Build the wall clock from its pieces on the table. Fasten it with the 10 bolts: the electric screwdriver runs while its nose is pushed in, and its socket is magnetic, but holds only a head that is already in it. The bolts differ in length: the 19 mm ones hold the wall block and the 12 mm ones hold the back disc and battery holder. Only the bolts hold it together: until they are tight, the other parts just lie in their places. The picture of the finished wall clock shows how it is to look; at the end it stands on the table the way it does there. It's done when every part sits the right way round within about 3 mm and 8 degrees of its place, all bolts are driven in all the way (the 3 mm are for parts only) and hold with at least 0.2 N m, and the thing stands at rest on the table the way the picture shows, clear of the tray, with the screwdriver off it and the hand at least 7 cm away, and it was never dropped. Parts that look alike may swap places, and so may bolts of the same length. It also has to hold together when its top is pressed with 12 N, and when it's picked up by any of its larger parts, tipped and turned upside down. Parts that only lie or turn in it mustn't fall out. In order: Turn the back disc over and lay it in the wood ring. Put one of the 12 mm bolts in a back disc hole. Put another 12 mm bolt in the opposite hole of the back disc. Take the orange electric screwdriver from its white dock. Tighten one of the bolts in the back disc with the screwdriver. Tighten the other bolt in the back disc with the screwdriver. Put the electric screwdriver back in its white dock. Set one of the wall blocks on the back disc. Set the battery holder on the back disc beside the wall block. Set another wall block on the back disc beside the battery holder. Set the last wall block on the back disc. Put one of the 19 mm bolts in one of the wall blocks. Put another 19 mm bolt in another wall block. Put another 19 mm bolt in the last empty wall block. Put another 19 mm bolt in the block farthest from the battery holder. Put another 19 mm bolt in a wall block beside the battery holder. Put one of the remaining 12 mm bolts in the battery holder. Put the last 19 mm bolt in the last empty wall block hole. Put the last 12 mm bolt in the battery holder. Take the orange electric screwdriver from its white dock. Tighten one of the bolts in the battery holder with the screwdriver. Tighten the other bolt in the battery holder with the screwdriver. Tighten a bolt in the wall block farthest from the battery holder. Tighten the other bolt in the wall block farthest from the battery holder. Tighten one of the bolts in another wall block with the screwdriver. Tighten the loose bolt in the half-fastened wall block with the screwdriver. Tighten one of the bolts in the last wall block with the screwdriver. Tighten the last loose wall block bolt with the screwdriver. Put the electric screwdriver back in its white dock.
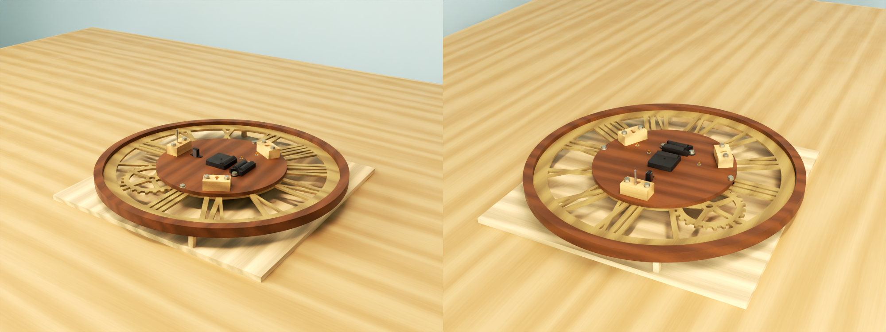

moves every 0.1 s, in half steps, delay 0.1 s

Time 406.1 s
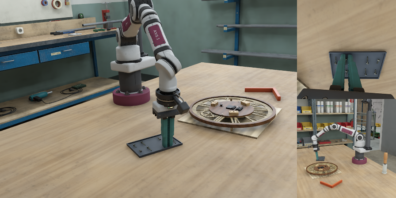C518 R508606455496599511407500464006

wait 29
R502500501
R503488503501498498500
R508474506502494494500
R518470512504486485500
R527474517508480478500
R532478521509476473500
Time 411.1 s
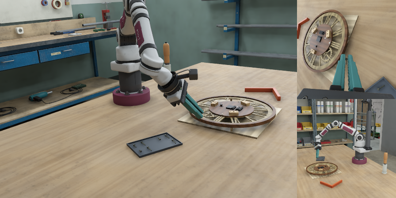C518 R538590474561573530476554419006

R536490526488488464500
R536492526488490464500
R536492526486492466500
R537492527485492465500
R537492527484494466500
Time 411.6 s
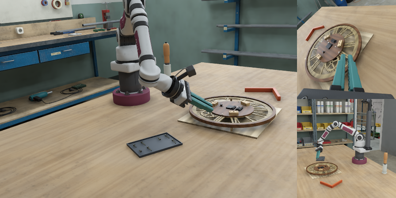C518 R547587481578554530501548412006

R539494529481496467500
R540494527478500470500
R541496528477502471500
R540498530474502471500
R537500527472502475500
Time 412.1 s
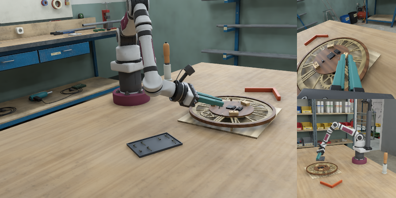C518 R558585488591535523514528405006

R536504526471504479500
R531510522474504484500
R520516516482504491500
R511520509489502494500
hold
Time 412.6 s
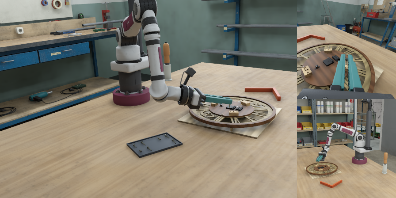C518 R566587494596523514513503401006

R502504501
hold
hold
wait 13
R500502500503504500500
R500504497503506500500
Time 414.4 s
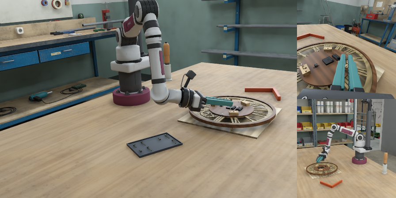C518 R567589495597522513513501401006

R500506497504508501500
R500506497504506501500
R500502497503504500500
R500500497
hold
